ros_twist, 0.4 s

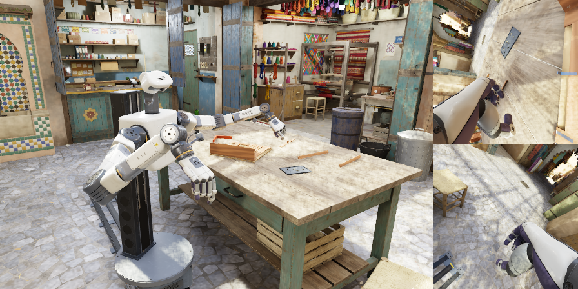R 561 -460 183, 0 0 -100, 97 -26 0, 21, tips 15 22 125, 15 72 125, 7 43 75, -10 40 66, -21 39 59. L 570 651 97, 27 34 -90, -70 71 5, 22, tips 16 -21 106, 16 -73 108, 7 -43 73, -10 -40 65, -21 -39 58. Base. Camera 945 -1223 609, -39 88 -28, 92 40 -1

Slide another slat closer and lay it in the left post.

right_twist: {linear: {x: 0.000, y: 0.000, z: 0.000}, angular: {x: 0.00, y: 0.00, z: 0.00}}
right_gripper: {position: 0.021}
right_thumb: {thumb_x: 0.000, thumb_y: 0.000, thumb_z: 0.000}
right_index: {index_x: 0.000, index_y: 0.000, index_z: 0.000}
right_middle: {middle_x: 0.000, middle_y: 0.000, middle_z: 0.000}
right_ring: {ring_x: 0.000, ring_y: 0.000, ring_z: 0.000}
right_little: {little_x: 0.000, little_y: 0.000, little_z: 0.000}
left_twist: {linear: {x: -0.019, y: 0.168, z: -0.027}, angular: {x: 0.13, y: -0.13, z: 0.63}}
left_gripper: {position: 0.013}
left_thumb: {thumb_x: 0.000, thumb_y: 0.011, thumb_z: 0.003}
left_index: {index_x: -0.002, index_y: -0.010, index_z: 0.006}
left_middle: {middle_x: 0.000, middle_y: 0.000, middle_z: 0.007}
left_ring: {ring_x: 0.000, ring_y: 0.000, ring_z: 0.005}
left_little: {little_x: 0.000, little_y: 0.000, little_z: 0.005}
cmd_vel: {linear: {x: 0.000, y: 0.000}, angular: {z: 0.000}}
